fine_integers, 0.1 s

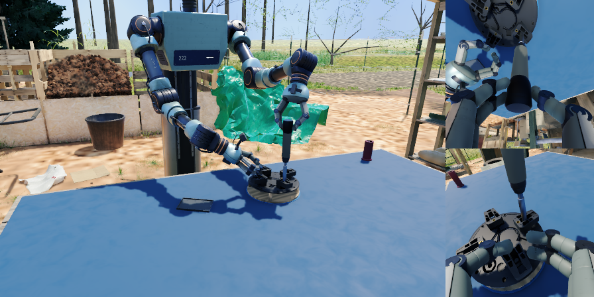R 640 -1 874, 42 76 -50, 84 -53 -11, 16, tips 0 -17 129, 12 16 131, -12 16 131. L 689 72 1031, 24 -42 -88, 87 50 0, 26, tips 0 22 145, 12 -21 146, -12 -21 146. Base. Camera 1463 -621 1289, -83 47 -32, 49 87 0
64008,-54,87364,-20652,-10484,-11133,1604,0,-1698,12941,1151,1602,13054,-1152,1629,13066,68927,7167,103087,13403,23262,-3496,2598,0,2199,14464,1151,-2111,14625,-1151,-2107,14585,0,0,0

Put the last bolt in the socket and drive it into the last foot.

63981,-56,87386,-20653,-10483,-11132,1624,0,-1717,12947,1151,1594,13077,-1152,1585,13053,68936,7128,102666,13384,23260,-3491,1124,0,57,13637,1152,-423,14090,-1151,-393,13972,-1,-14,3
